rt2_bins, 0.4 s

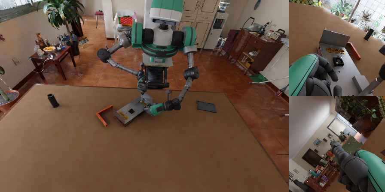R 489 -92 977, 69 72 8, 71 -70 12, 0, tips 65 95 80, 21 34 65, 5 31 57, -11 29 52, -27 35 66. L 507 -115 820, -61 -62 -49, -71 70 0, 1, tips 18 -35 106, 18 -59 108, 6 -43 74, -10 -41 66, -22 -39 60. Base. Camera 1157 -175 1515, -74 5 -68, 1 100 7

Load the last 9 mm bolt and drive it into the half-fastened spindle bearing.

0 129 129 124 128 128 128 255 128 128 128 128 128 128 128 128 128 128 128 128 128 128 128 128 128 128 128 128 128 251 128 128 128 128 128 128 128 128 128 128 128 128 128 128 128 128 128 128
